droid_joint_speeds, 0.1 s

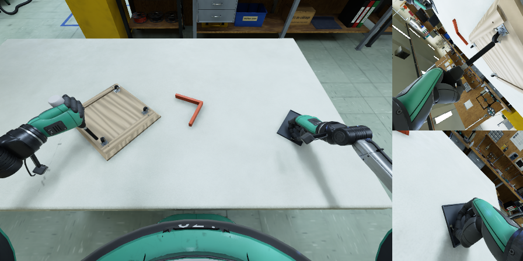R joints -8 47 0 100 47 -42 -1, 457 -379 -3, 8 1 -100, 99 15 8, 0, tips 18 42 104, 19 53 106, 7 45 63, -10 43 56, -22 42 51. L joints -42 53 24 120 -28 11 -12, 460 374 185, 96 26 -9, -25 96 12, 0, tips 35 -64 102, 20 -39 66, 6 -37 67, -9 -33 62, -22 -32 59. Torso joints 280. Base. Head 0 52. Camera 111 1 561, 54 0 -84, 0 -100 0

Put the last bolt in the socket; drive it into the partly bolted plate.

[0.00, 0.00, 0.00, 0.00, 0.00, 0.00, 0.00, 1.00, 0.000, 0.000, 0.000, 0.000, 0.000, 0.000, 0.000, 0.000, 0.000, 0.000, 0.000, 0.000, 0.000, 0.000, 0.000, -0.05, 0.13, -0.06, 0.18, -0.02, -0.27, 0.02, 1.00, 0.000, 0.000, 0.000, 0.000, 0.000, 0.000, 0.000, 0.000, 0.000, 0.000, 0.000, 0.000, 0.000, 0.000, 0.000, 0.000, 0.000, 0.000, 0.00, 0.00, 0.00]
